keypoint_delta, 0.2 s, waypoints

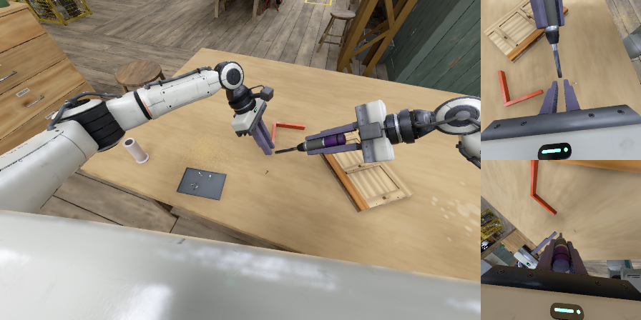R 201 383 300, -68 68 28, 10 47 -88, 29. L 95 457 345, 48 85 -20, -39 0 -92, 16. Base. Camera 540, 0 84 55, 100 0 0

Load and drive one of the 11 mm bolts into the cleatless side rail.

R501499500502513474496485526 L500500500500500499500500499 B500500500
